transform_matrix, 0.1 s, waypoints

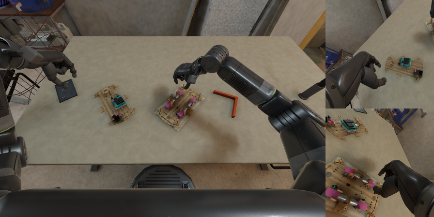R 524 -88 111, 4 -3 -100, 64 77 0, 22, tips 15 21 124, 15 73 125, 6 43 74, -10 41 66, -21 39 60. L 413 333 256, 0 -1 -100, -99 17 0, 23, tips 15 -21 124, 16 -74 126, 6 -44 74, -10 -41 66, -21 -39 60. Base. Head 0 55. Camera 93 5 585, 52 0 -85, 0 -100 0
right matrix: -0.766 0.642 0.039 0.524 0.641 0.767 -0.032 -0.088 -0.050 0.000 -0.999 0.111; gripper: 0.022; thumb: 0.015 0.021 0.124; index: 0.015 0.073 0.125; middle: 0.006 0.043 0.074; ring: -0.010 0.041 0.066; little: -0.021 0.039 0.060
left matrix: -0.171 -0.985 0.001 0.413 -0.985 0.171 -0.006 0.333 0.005 -0.002 -1.000 0.256; gripper: 0.023; thumb: 0.015 -0.021 0.124; index: 0.016 -0.074 0.126; middle: 0.006 -0.044 0.074; ring: -0.010 -0.041 0.066; little: -0.021 -0.039 0.060
base: 0.000 0.000 0.000
head: 0.001 0.959

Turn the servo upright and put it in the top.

right matrix: -0.766 0.642 0.041 0.524 0.641 0.767 -0.034 -0.094 -0.053 0.000 -0.999 0.111; gripper: 0.023; middle: 0.006 0.044 0.073
left matrix: -0.169 -0.986 -0.002 0.413 -0.986 0.169 0.001 0.327 -0.001 0.002 -1.000 0.258; gripper: 0.024; index: 0.016 -0.073 0.126; middle: 0.006 -0.044 0.073; ring: -0.010 -0.040 0.066
base: -0.016 -0.071 -0.134
head: -0.008 0.958
